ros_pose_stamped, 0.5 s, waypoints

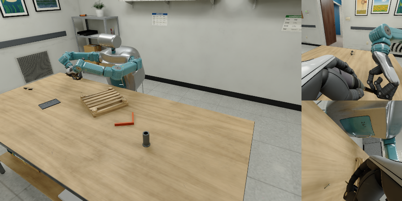R 481 -199 111, 44 34 -83, -66 75 -4, 0, tips 18 38 106, 19 51 108, 7 45 63. L 535 -147 193, -53 -41 -74, -57 82 -4, 25, tips 20 -27 123, 23 -68 124, 6 -67 124. Base. Camera 1487 1180 761, -75 -45 -49, -50 87 -2
right_pose: {position: {x: 0.4809, y: -0.1990, z: 0.1111}, orientation: {x: -0.345, y: 0.893, z: 0.084, w: 0.277}}
right_gripper: {position: 0.0000}
right_thumb: {thumb_x: 0.0184, thumb_y: 0.0384, thumb_z: 0.1064}
right_index: {index_x: 0.0192, index_y: 0.0512, index_z: 0.1078}
right_middle: {middle_x: 0.0067, middle_y: 0.0447, middle_z: 0.0628}
left_pose: {position: {x: 0.5352, y: -0.1465, z: 0.1934}, orientation: {x: 0.274, y: -0.891, z: 0.129, w: 0.339}}
left_gripper: {position: 0.0249}
left_thumb: {thumb_x: 0.0200, thumb_y: -0.0272, thumb_z: 0.1234}
left_index: {index_x: 0.0233, index_y: -0.0675, index_z: 0.1244}
left_middle: {middle_x: 0.0057, middle_y: -0.0666, middle_z: 0.1237}
base: {forward: 0.0000, left: 0.0000, turn_left: 0.000}

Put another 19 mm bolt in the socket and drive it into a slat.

right_pose: {position: {x: 0.4808, y: -0.1988, z: 0.1118}, orientation: {x: -0.345, y: 0.893, z: 0.084, w: 0.276}}
right_thumb: {thumb_x: 0.0174, thumb_y: 0.0424, thumb_z: 0.1044}
right_index: {index_x: 0.0202, index_y: 0.0465, index_z: 0.1046}
right_middle: {middle_x: 0.0067, middle_y: 0.0445, middle_z: 0.0630}
left_pose: {position: {x: 0.5324, y: -0.1453, z: 0.1946}, orientation: {x: 0.542, y: -0.742, z: 0.011, w: 0.394}}
left_gripper: {position: 0.0096}
left_thumb: {thumb_x: 0.0211, thumb_y: -0.0592, thumb_z: 0.1103}
left_index: {index_x: 0.0207, index_y: -0.0514, index_z: 0.1194}
left_middle: {middle_x: 0.0056, middle_y: -0.0516, middle_z: 0.1158}
base: {forward: 0.0001, left: 0.0000, turn_left: 0.000}
